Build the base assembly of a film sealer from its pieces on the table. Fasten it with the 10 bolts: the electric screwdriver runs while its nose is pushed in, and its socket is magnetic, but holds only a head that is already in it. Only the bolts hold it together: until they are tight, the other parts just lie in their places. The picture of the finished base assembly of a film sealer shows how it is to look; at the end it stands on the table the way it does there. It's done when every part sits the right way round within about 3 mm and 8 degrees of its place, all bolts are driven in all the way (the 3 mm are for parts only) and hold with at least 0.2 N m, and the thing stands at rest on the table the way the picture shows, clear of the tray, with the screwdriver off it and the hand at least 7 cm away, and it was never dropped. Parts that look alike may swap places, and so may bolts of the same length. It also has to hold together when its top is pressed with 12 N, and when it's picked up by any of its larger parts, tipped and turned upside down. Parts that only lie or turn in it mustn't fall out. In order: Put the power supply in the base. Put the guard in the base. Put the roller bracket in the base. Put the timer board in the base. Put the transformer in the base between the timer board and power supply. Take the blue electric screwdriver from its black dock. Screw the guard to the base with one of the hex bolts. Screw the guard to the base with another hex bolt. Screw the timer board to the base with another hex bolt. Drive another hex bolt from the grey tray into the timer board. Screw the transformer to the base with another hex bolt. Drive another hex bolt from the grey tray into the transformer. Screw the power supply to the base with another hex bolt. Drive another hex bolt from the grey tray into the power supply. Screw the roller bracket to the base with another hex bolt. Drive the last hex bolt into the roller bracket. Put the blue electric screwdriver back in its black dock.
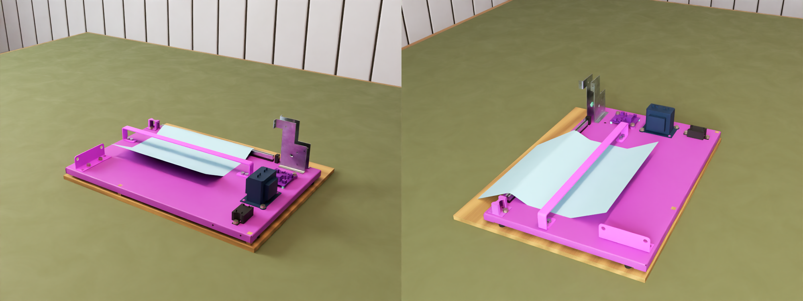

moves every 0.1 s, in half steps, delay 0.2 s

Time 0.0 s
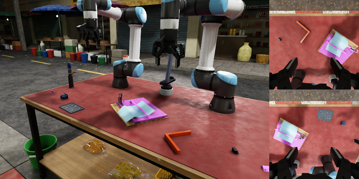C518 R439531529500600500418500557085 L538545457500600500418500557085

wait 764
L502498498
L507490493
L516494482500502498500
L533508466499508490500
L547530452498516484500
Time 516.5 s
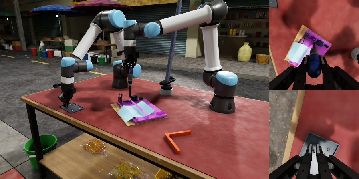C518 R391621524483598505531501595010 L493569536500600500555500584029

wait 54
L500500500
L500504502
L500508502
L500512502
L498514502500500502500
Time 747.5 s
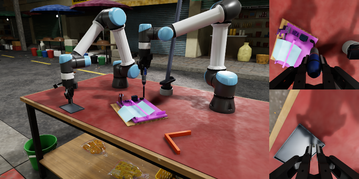C518 R395619534500600500499500600012 L516574551500600500560500580029

hold
R500502500
hold
hold
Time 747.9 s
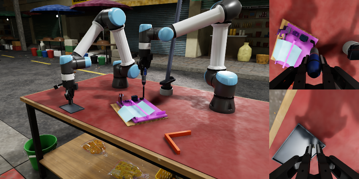C518 R395620534500600500499500600012 L516574551499600500560501580029

hold
hold
hold
hold
hold
hold
hold
hold
hold
L502498500
L504498501
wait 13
L498500500
hold
L500498500
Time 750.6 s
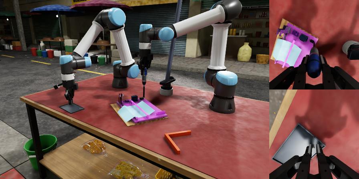C518 R395620534500600500499500600012 L517574551499600500560501580029

hold
hold
hold
hold
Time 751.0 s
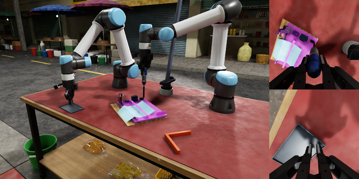C518 R395620534500600500499500600012 L516574551499600500560501580029

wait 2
R500500500500500500488
L500500500
L500504500
hold
R500508500
hold
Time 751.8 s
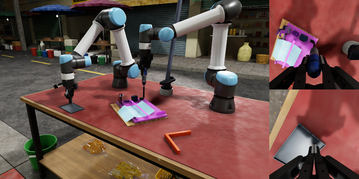C518 R395619534500600500499500600000 L516575551499600500560501580029

R500500500
hold
hold
hold
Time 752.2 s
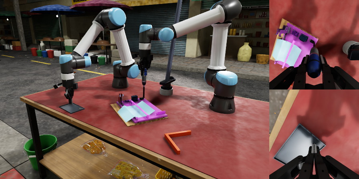C518 R395619534500600500499500600000 L516575551499600500560501580029

hold
hold
hold
hold
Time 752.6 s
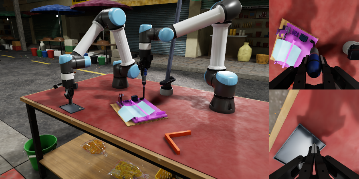C518 R395619534500600500499500600000 L516575551499600500560501580029

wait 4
L500500500
L500500502
L500500502
hold
hold
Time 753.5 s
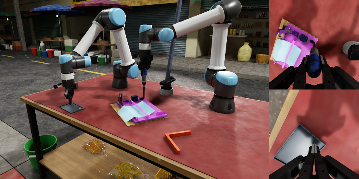C518 R395619534500600500499500600000 L516575552499600500560501580029

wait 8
R500496500 L500502500
R500492500 L498506500
L498510500
R500498500500500500514 L500510498
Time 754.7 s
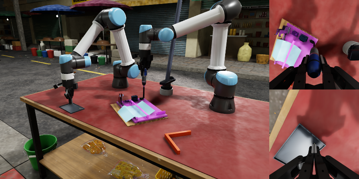C518 R395619534500600500499500600000 L516576552499600500560501580029

R500500500500500500512 L500510498
hold
hold
L500506500
